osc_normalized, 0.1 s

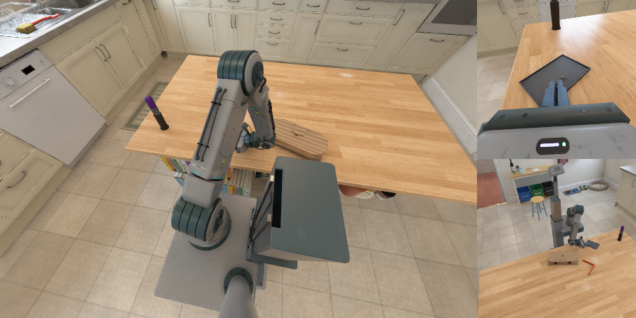R 85 -405 17, 89 -11 -44, -12 -99 0, 5. Base. Head -80 58. Camera -65 82 668, 9 -52 -85, -99 -17 0

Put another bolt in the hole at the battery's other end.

[-0.017, -0.003, 0.059, 0.008, 0.027, -0.001, 1.00, 0.000, 0.000, 0.000, 0.000, 0.000]
